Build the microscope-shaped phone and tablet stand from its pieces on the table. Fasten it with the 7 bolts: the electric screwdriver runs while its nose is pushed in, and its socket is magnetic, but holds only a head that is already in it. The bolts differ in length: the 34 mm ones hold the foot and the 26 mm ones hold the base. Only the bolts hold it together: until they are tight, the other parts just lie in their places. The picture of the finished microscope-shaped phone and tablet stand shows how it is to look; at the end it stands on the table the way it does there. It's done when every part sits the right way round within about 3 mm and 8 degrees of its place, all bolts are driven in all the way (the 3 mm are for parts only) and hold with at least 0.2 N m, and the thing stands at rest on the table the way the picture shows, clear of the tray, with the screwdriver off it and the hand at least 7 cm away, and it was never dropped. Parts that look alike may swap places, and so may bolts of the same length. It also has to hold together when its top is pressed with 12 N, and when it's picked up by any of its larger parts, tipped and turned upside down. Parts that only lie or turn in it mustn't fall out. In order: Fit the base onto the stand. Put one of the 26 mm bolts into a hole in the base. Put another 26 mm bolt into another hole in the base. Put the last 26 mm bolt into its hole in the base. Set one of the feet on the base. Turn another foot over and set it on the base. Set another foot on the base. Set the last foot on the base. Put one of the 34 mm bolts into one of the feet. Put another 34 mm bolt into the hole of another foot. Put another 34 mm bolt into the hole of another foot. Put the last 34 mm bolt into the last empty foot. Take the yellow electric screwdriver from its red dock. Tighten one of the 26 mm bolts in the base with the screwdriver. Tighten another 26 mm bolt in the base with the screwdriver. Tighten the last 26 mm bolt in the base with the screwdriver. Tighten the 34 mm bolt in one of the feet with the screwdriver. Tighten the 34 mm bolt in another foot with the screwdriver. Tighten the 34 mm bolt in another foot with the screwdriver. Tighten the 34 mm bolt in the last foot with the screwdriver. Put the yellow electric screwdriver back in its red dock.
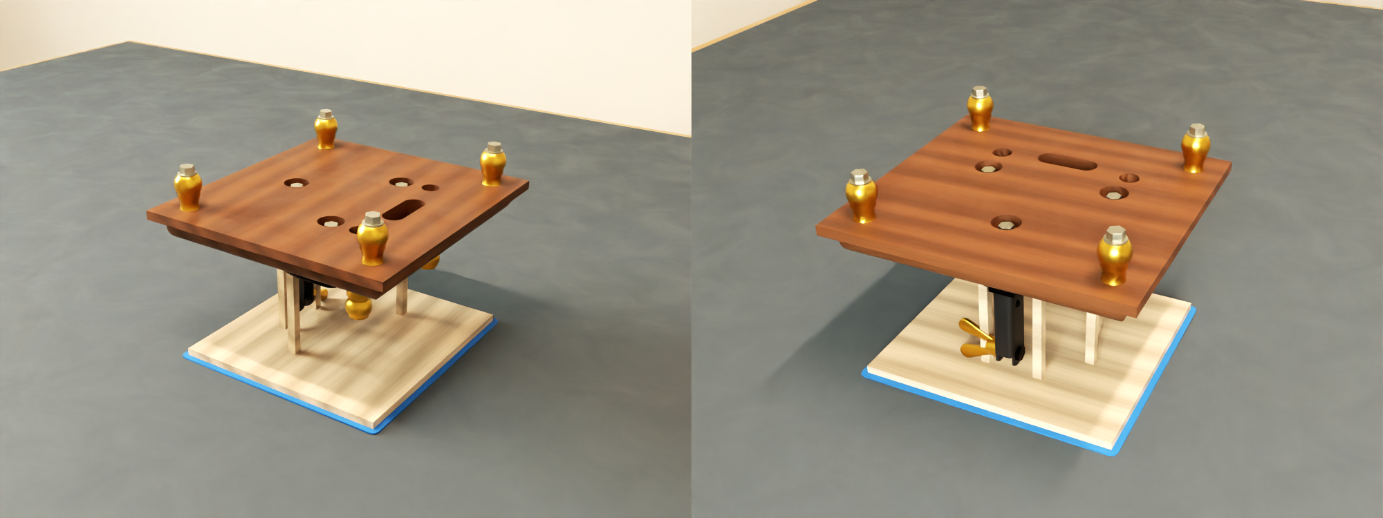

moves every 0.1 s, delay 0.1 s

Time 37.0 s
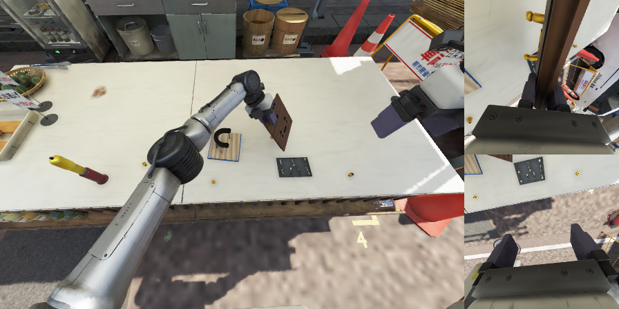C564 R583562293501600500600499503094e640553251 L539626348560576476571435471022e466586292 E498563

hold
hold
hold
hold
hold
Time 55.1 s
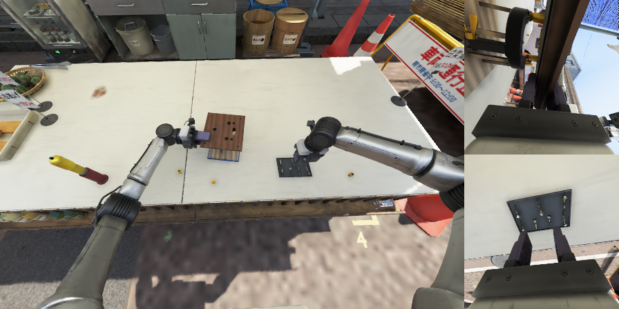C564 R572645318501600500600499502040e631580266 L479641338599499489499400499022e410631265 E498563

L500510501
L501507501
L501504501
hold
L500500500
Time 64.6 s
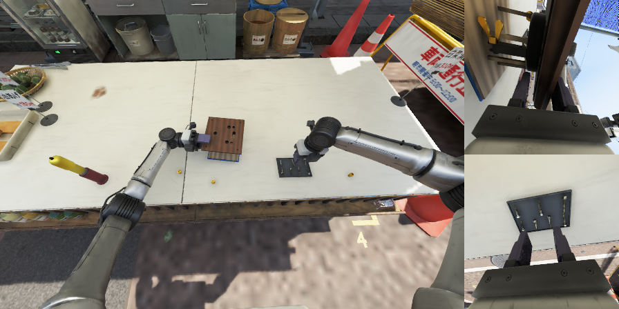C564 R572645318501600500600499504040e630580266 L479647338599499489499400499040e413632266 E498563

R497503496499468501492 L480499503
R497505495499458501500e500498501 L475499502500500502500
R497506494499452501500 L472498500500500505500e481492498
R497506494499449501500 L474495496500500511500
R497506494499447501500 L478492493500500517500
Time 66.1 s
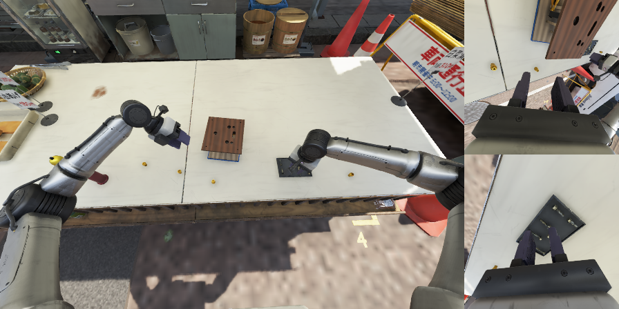C564 R567655313499600494414502550026e629581268 L453628325547588495588452499040e380597267 E498563

R498511496499464502500 L493478485502497529500
R499511497500475502500 L494480486502498526500
R500511498500486501500 L495486488501499520500
R500508499 L496490491500499513500e503484508
R499505500500499500500 L498496495500499507500
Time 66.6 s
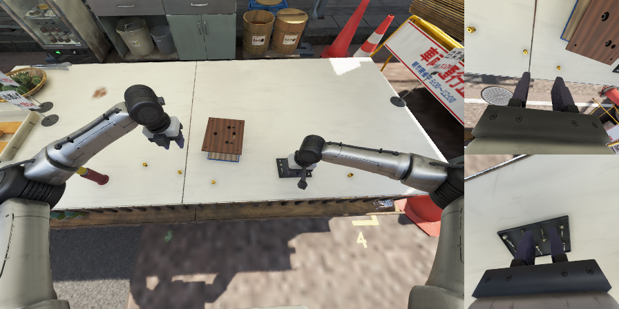C564 R566661311499600493400499504026e627583269 L449618318505600500600495503040e383586273 E498563

hold
hold
L501500500
hold
R500500500
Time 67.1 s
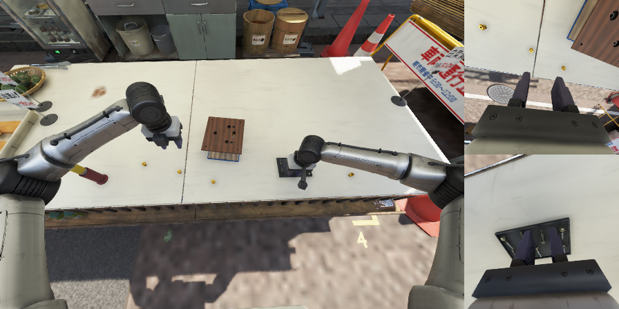C564 R566661311499600493400499504026e627582270 L448616318501600500600499503040e383584274 E498563

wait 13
R500500500500500500497
hold
R500501500500500500504
R500503500
R500505499500501500500
R501506499500501500494e499499501
R501507499500501500500
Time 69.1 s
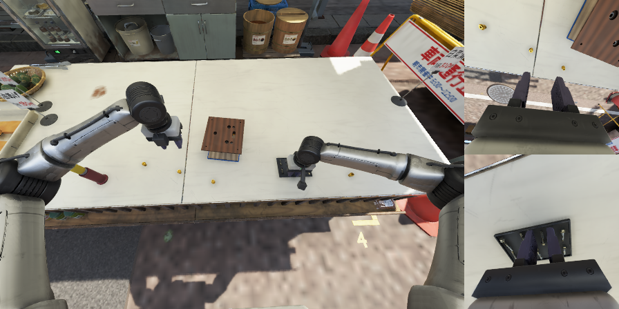C564 R566663311499600493400499505014e627583270 L448616318501600500600499503040e383584274 E498563

R500507500500501500496
R500508500
R500506500
R500505500
R500503500
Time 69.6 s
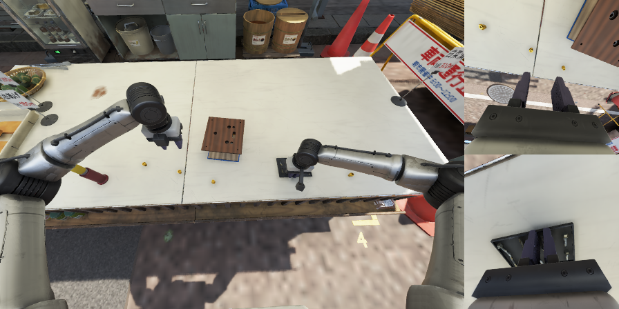C564 R566666311499600493400499506010e626584270 L448617318501600500600499503040e383584274 E498563

hold
R500501500500500500497
hold
R500501500500500500497
R500501500500500500497
hold
R499501500500500500497
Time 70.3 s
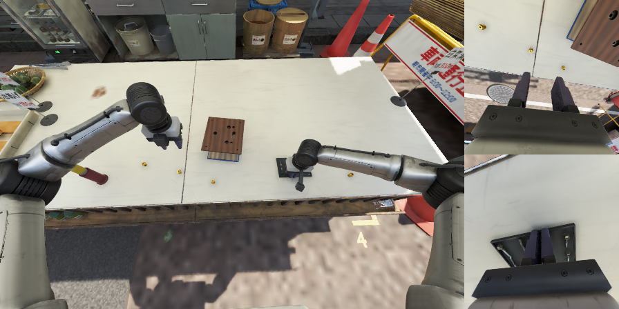C564 R566667311499600492400500506005e626585270 L448617318501600500600499503040e383584274 E498563

hold
hold
R499501500500500501504
hold
hold
hold
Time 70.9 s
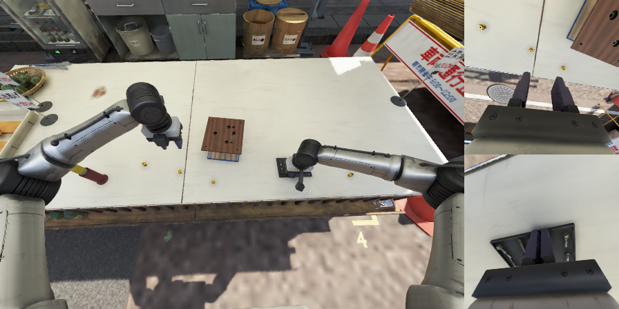C564 R566667311499600492400499506004e626585270 L448617318501600500600499503040e383584274 E498563

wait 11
R499499499 L501500500500500499493
R499496499 L507500501501500498500
R499492500501503500500 L516501502503499495480
R498487502500510500500 L529502503506497490500
R495483504500519501500 L540502505509495487478
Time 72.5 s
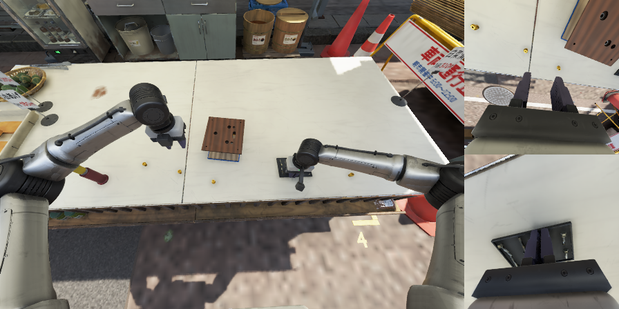C564 R566665311498600493400499509004e627584270 L453617318506600503600494504033e384585275 E498563

R491482506499531502500 L548502506510495484500
R488483508499541503500 L552502506511495482500
R486485509497547503500e497497504 L553503506511495481500e517519506
R484486509496550503500 L554504507511494480500
R484486510495550503500 L553505507510494480500
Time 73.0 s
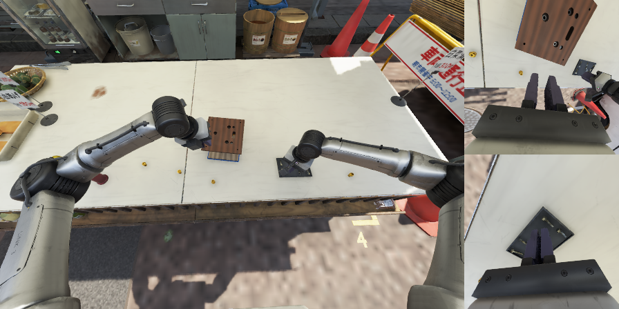C564 R560655315489599494434497575004e626582271 L483619322537590525591460510015e394595279 E498563

R484487509494550504500 L553504507510495480500
R484487509493550504500e496499504 L552505507510496480500
R484487510492550504500 L549506508509496482500
R484486510491550504500 L544508510508496484500
R484486509489550504500 L538510511506497487500
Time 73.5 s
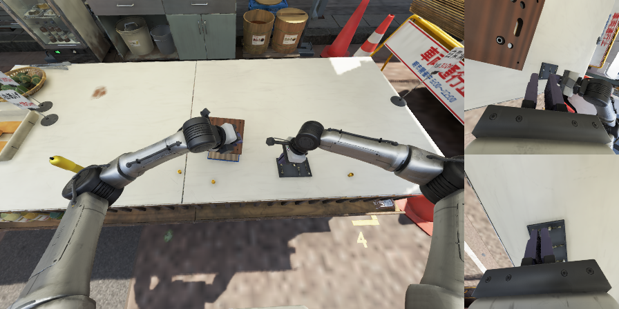C564 R553649319479598496510506599004e625582272 L507621326559570540574433508015e405608279 E498563

R484486509488550505500e495497505 L529512510504499492500e521515501
R484486510487550505500 L519511510502499496500
R484486510486550505500 L510508508
R483487510484550505500 L506505504
R483488510483549506500e493498507 L502503502
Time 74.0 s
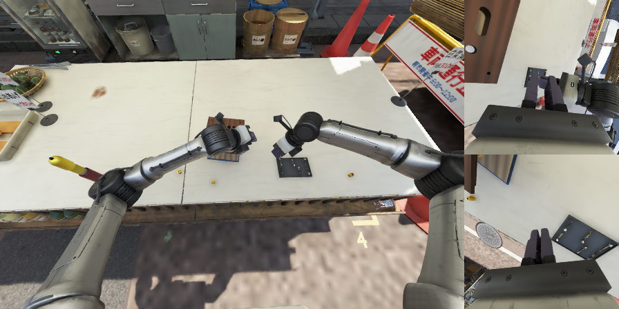C564 R544641323467594498586531541004e622582275 L520626331565562545566425507015e416615280 E498563

R483488510482548506500
R484488511481548506500
R484488511480547506500
R483489510479546506500e491497507
R483490510479544506500
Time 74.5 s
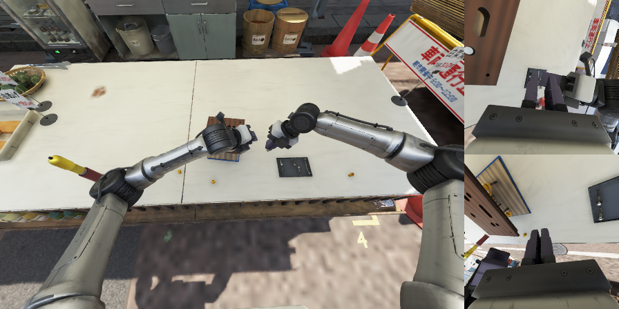C564 R534634328456590499579538452004e618581279 L520626331565562545566425507015e416615280 E498563

R485492510480540505500 L500500500
R487495508483533505500
R491496505488524504500
R495498503492514502500
R497499502496506501500
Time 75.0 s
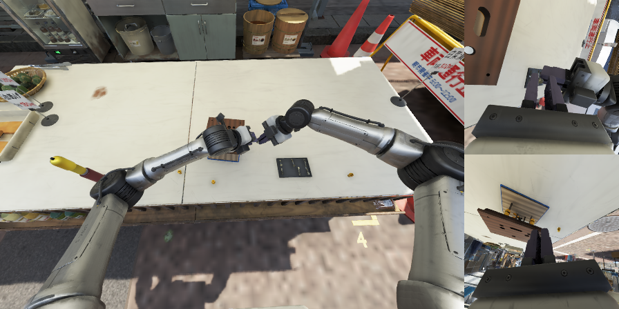C564 R528632331449586501541525412004e615582281 L520627331565562545566425506015e416615280 E498563

R499499501
hold
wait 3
R500500500500501500500
hold
hold
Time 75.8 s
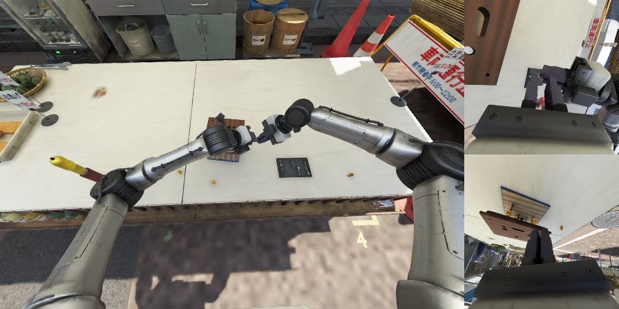C564 R527632332449586500538523410004e615582281 L520627331565562545566425506015e416615280 E498563

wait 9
L501501501
L502502501
L505504502
L507506504
L508507504
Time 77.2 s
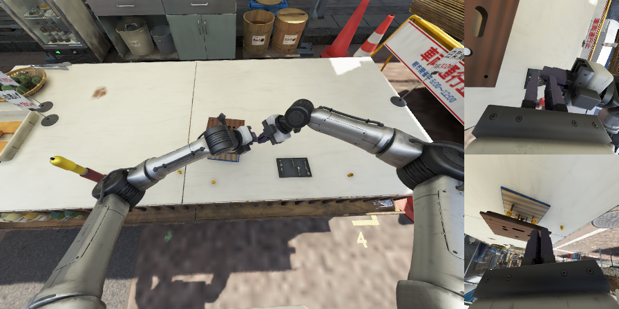C564 R527632332449586500538523410004e615582281 L521629332565562545566425506015e418616280 E498563

L506506504
L504504503
L503502502
L502501501
hold
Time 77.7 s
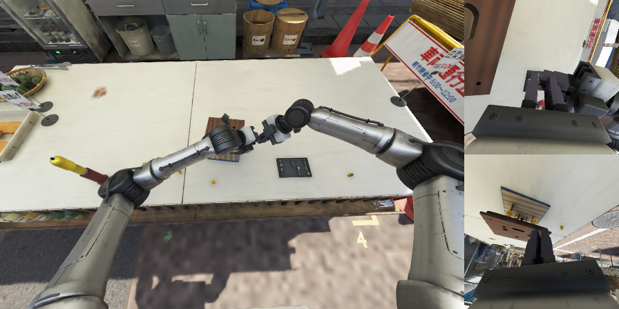C564 R527632332449586500538523410004e615582281 L524631333565562545566425507015e420617280 E498563

hold
L500500500500500500494
hold
hold
L500500500500500500496
hold
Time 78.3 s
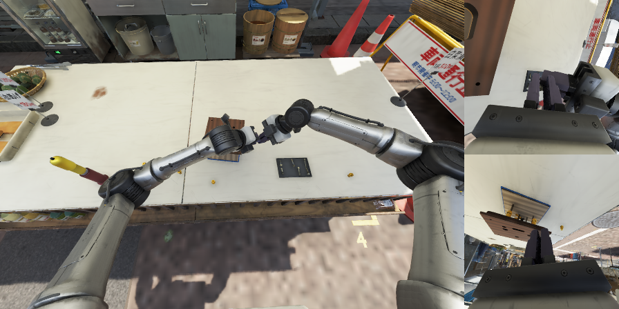C564 R528632332449586501538523410004e615582281 L524631334565562545566425507011e420617280 E498563

L500500500500500500496
L500500500500500500504
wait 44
R500500500500500500514
R500500500500500500511
hold
hold
hold
hold
hold
hold
L499499500
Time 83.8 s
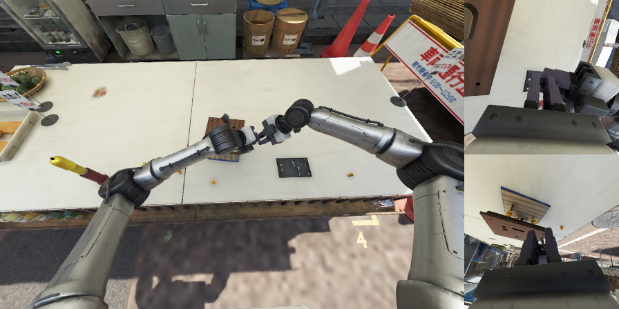C564 R527632332449586500538523410015e615582281 L524631334565562545566425507011e420617280 E498563

R502498500500499499500 L497498499
R506496499502497498506e503493499 L493496500499501503500
R513497498504493496500 L487494504497502507500
R520502497506487493511 L482494510495502512500
R526510496509480489500 L477496517493503517500
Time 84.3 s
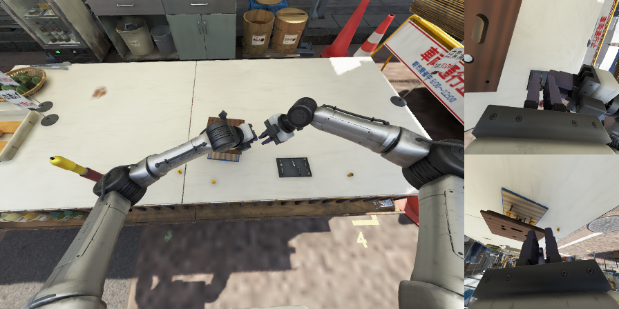C564 R531631331452588500545525414018e616580281 L520629334561567542571430507011e418614281 E498563

R530518494511474486500 L474499523490505521500
R530526494511470484500 L474501528488506524500
R529532494510468483500e501501500 L475503531488506525500
R528536494508466483500 L476506532488506525500e531466517
R527536494506466483500 L476510530487506524500
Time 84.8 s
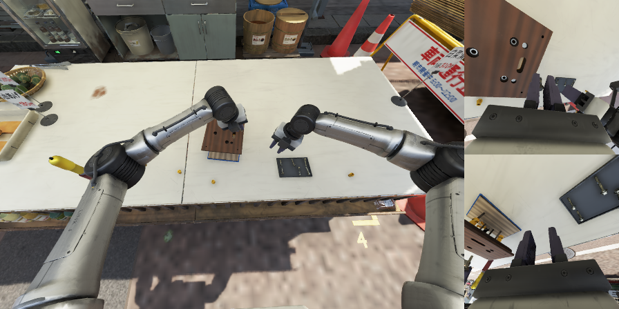C564 R547642328478597500586520453026e618578279 L505628347532592522593465509011e423596290 E498563

R524534495504470485500 L479511528487506522500
R519533495503476487500 L482516524489506519500
R513525496502483491500 L487515517492504514500
R507519497500490495500 L491514510495502509500
R503511499500496498500 L496511505498501505500
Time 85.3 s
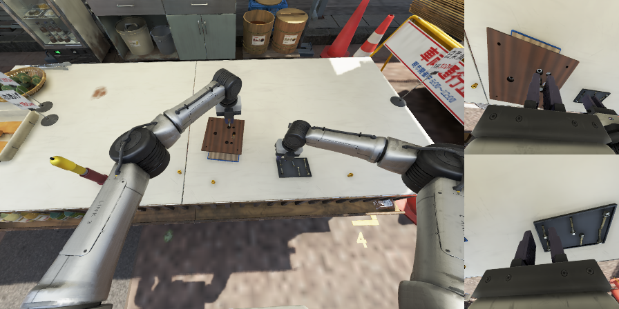C564 R557660326500600500600500497026e616583280 L495636359501600500600499504011e447586295 E498563

R501505500 L499506503
R500502500 L500503501
R500501500500500500500
hold
hold
hold
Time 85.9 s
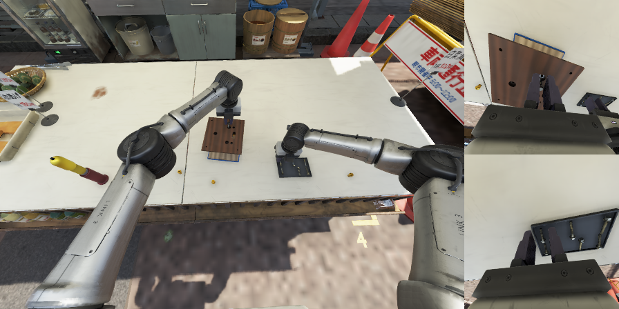C564 R558662326501600500600499498026e616584280 L495638360499600500600501503011e448586294 E498563

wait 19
R500500500500500500497
R500500500500500500507 L500501500
R500501500500500500504 L500502500
R499503500 L501503500
R499505500500501500504 L501504500
R499506499500501500504 L501504499
R500506499500501500490 L501503499
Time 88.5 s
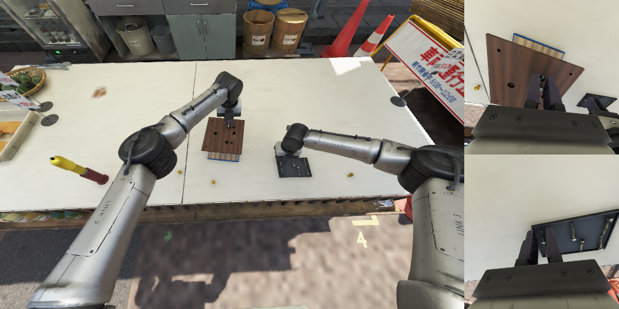C564 R558663326501600500600499497017e615584280 L495639360499600501600501503011e449587294 E498563

R500507500500501500496
R500508500
R500507500
R500505500
R500503500
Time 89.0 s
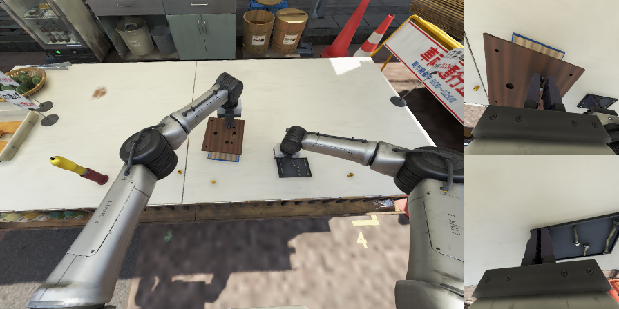C564 R557667325501600500600499496008e614587280 L495640360499600501600501503011e449587294 E498563

hold
R500501500500500500497
hold
R500501500500500500497
hold
R500501500500500500497
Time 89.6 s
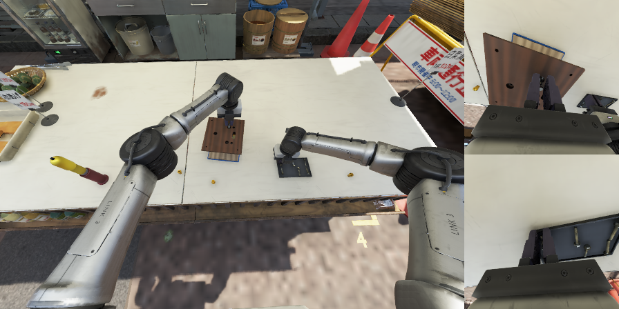C564 R557667325501600500600499496005e614587280 L495640360499600501600501503011e449587294 E498563

hold
hold
hold
hold
R500501500500500500504
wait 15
L500501500
hold
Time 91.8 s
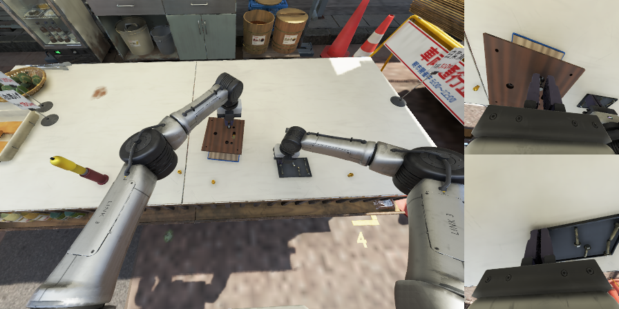C564 R557667326501600500600499496004e614587280 L495640360499600501600501503011e449587294 E498563

L500502500
L500502500
L500502500
L500502500
hold
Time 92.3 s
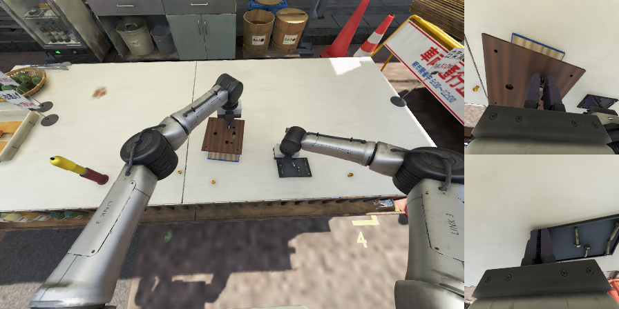C564 R557667326501600500600499496004e614587280 L495641360499600500600501503011e449588294 E498563

L500501500
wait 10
L500501500
L500503500
L500505500
L500507500
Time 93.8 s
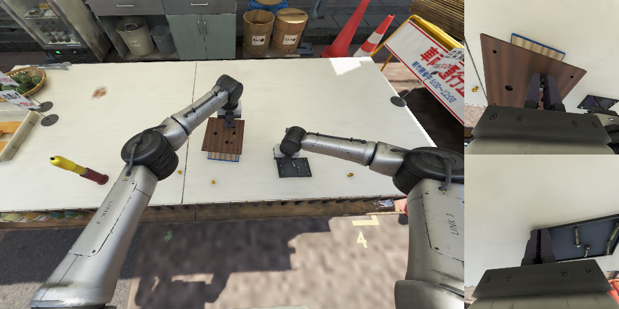C564 R557667326501600500600499496004e614587280 L495642360499600500600501503011e449588294 E498563

L500507500
L500506500
L500504500
L500503500500500500515
L500502500500500500506
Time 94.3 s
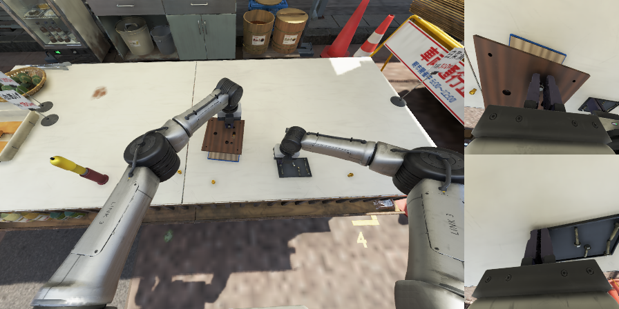C564 R557667326501600500600499496004e614587280 L495645360499600500600501503011e450590294 E498563

hold
hold
hold
hold
hold
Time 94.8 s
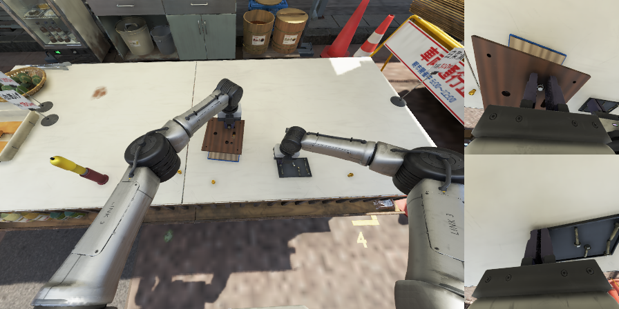C564 R557667326501600500600499496004e614587280 L495645360499600500600501503017e450590293 E498563

hold
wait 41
R500500500 L500499500
R500497500 L500496500
R499492500500501501500 L501492499501500499500
R496484501500506503500 L502487495502499497500
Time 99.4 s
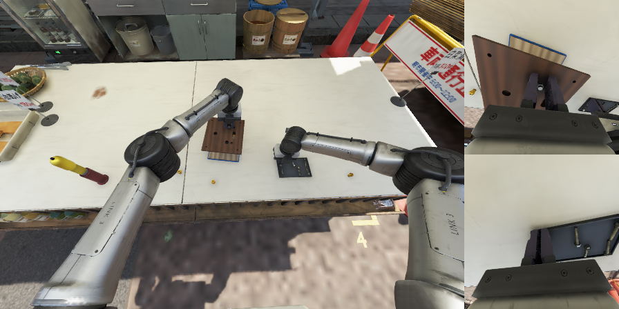C564 R557666325501600500600499496004e615586280 L495644360499600501600501503017e449589294 E498563

R490478503499511506500 L504483490504498493503
R483472504497519510500 L507479483508496488500e455504499
R477469505495525514500 L510477476510495483500
R472466506494530517500e503494499 L513477470512494479500
R470465506492533519500 L515477466513493476495
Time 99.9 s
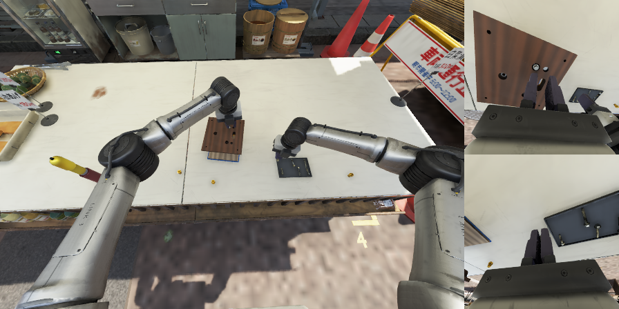C564 R549653327483599498593515465004e617583279 L499634352518597514598480508020e427592292 E498563

R468464507489534520500 L517479464513494474500
R468466507486532520500 L518481464512494474500
R469471507486528518500e496499504 L520485466511495475500
R474477506488523514500 L521489470510495477500e485528484
R481484505491516510500 L522497478508496481500
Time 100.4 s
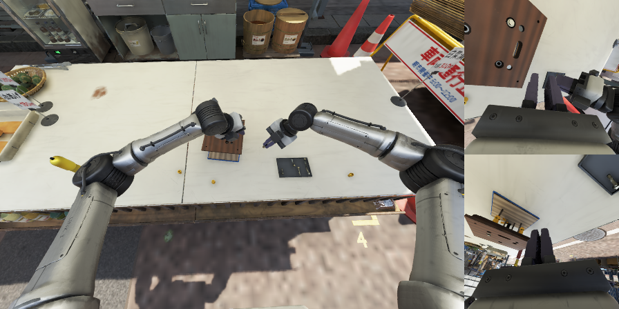C564 R534636331453588496555526421004e616582280 L508624336551578536581442509015e413603285 E498563

R488490504494510507500 L521502487505498486500
R495497502 L518507496503499492500
L514508502502500496500
R500500500500500500500 L508507504
L504504503
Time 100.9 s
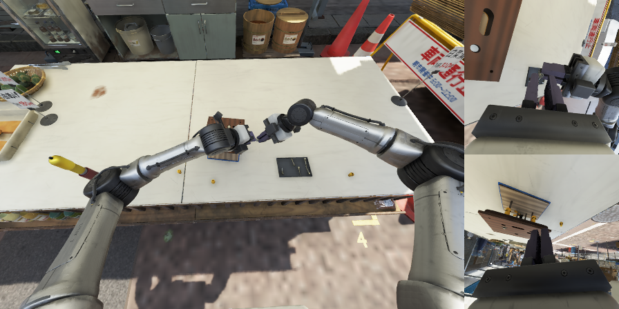C564 R528631332443582497538523410004e615582281 L518625330565562545566426506015e414613280 E498563

hold
L501501500
hold
hold
hold
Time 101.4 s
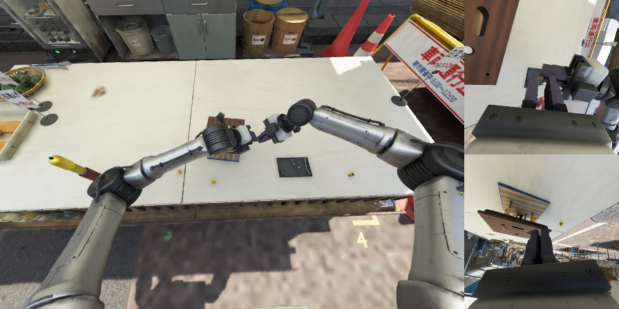C564 R528631332443582497538523410004e615582281 L520626331565561545566425506015e415614280 E498563

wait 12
L501501501
L502502502
L505505504
L507507505
L508508505
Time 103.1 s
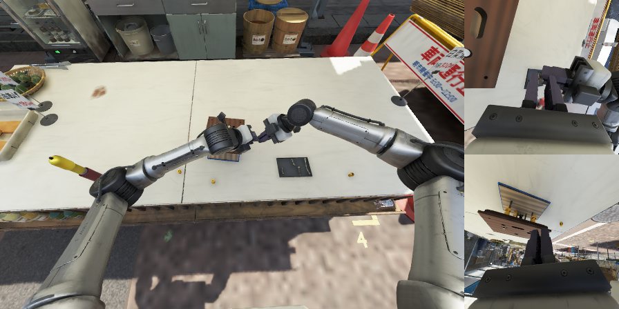C564 R528631332443582497538523410004e615582281 L521628332565561545566425506015e417614281 E498563

L508507505
L505505504
L503503503
hold
hold
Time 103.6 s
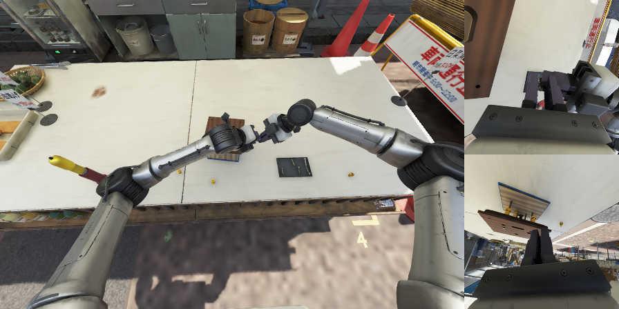C564 R528631332443582497538523410004e615582281 L524630334565561545566425506015e420615281 E498563

L500500500500500500494
hold
hold
hold
L500500500500500500496
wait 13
R500500500500500500515
R500500500500500500511
hold
hold
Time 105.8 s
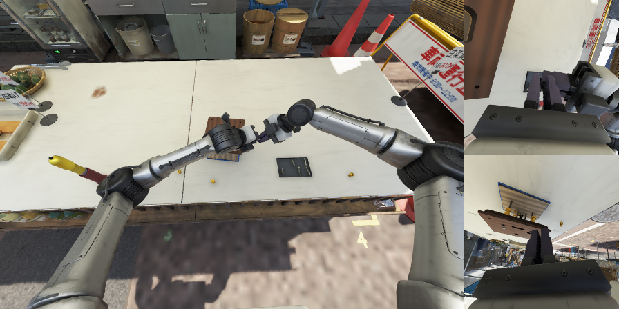C564 R528631332443582497538523410006e615582281 L524630334565561545566425506011e420615281 E498563

hold
hold
hold
R502498500 L498498499
R505497499501499499506 L495497499499500501500
R511497496504495496500 L487495500498501505500
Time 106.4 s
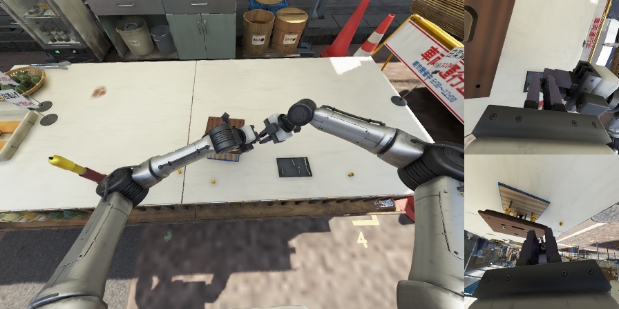C564 R529630332444582497539523411015e616582280 L523630334565562544567426506011e419615281 E498563

R518499493506490493511 L479494502496502510500
R524505489509483489500 L469495507493503516500e487469511
R528514485512477486500 L463497512491504521500
R530523482513472484500 L459500517489505523500
R530530481512469482500 L459503520487506525500
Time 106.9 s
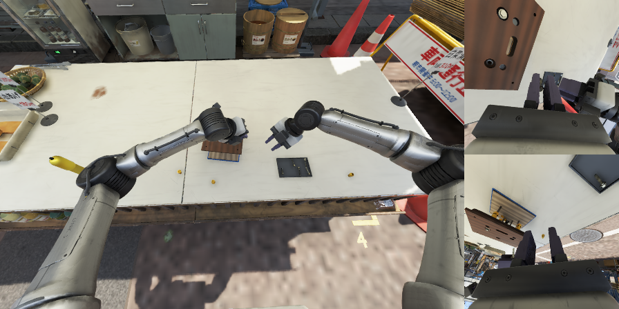C564 R541636325463593497570526434026e621579276 L506628338546583532586449510011e414601286 E498563

R528534482510468481500 L460506522487506525500
R526535483509468481500 L461508523487507524500
R523534484506471483500e499502501 L463511522487506522500
R519532486504475486500 L467513519488506520500
R514527490502482489500 L475515515491504516500
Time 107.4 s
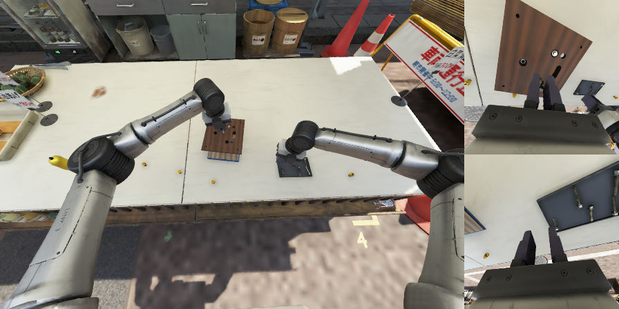C564 R555653317494600499599506484026e622580276 L485632349510599506599490506011e421589292 E498563

R509521494501488493500 L483514511494503512500
R505515497500494496500 L491512506496502507500e511496502
R502509499 L496509502
R500504500
R500502500 L500503500
